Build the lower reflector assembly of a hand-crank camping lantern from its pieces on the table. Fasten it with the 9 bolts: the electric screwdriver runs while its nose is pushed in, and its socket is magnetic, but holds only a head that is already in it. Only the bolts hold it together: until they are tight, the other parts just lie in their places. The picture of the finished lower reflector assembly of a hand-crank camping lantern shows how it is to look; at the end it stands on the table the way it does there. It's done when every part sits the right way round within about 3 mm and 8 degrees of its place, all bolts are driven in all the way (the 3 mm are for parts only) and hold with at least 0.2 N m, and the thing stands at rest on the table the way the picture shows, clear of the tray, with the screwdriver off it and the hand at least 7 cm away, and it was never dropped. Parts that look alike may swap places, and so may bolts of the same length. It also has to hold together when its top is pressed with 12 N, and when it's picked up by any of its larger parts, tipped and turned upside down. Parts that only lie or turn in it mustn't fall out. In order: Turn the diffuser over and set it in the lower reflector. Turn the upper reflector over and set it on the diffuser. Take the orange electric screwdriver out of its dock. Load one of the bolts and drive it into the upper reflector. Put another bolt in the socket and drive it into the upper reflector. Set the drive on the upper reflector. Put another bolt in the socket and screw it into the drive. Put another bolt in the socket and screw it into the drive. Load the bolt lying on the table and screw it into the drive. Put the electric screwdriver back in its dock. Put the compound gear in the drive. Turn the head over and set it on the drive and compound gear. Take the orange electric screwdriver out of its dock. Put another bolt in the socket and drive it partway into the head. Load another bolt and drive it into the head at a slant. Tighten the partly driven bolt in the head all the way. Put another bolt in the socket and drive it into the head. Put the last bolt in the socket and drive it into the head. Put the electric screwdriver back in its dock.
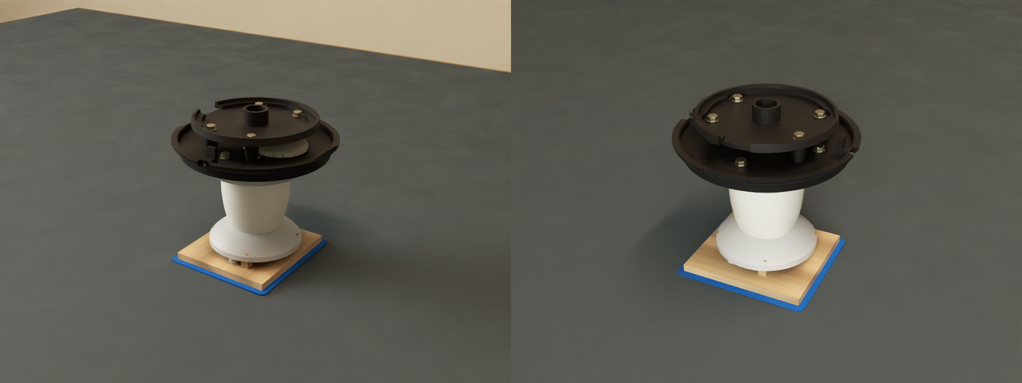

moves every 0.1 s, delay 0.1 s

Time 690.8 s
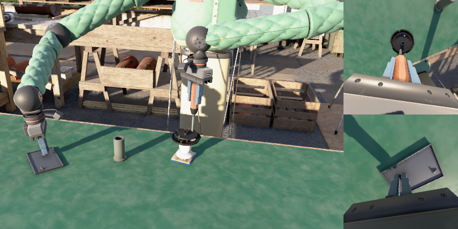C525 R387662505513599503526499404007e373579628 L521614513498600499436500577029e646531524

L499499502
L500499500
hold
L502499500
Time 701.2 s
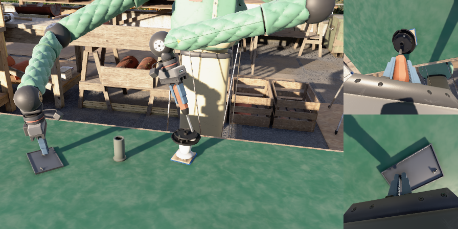C525 R387663505513599503526499404007e373579628 L511618517538591482445538574029e609525517

L495499504498499493500
L497494504499500496500
L498489503
L498487502500500499500
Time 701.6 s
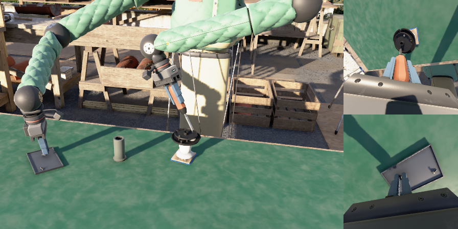C525 R388662505513599503527499404007e373579628 L509617518545587480447544573029e603524517

L498488502
L498491501
L499493500
hold
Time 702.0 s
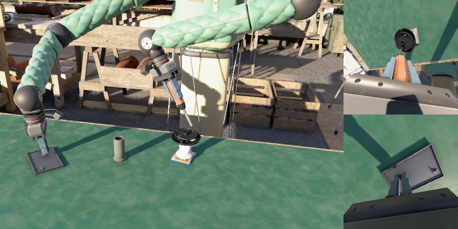C525 R387663505513599503526499404007e373579628 L508613518545587480448544573029e602523517

hold
hold
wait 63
R501499501
R501500501
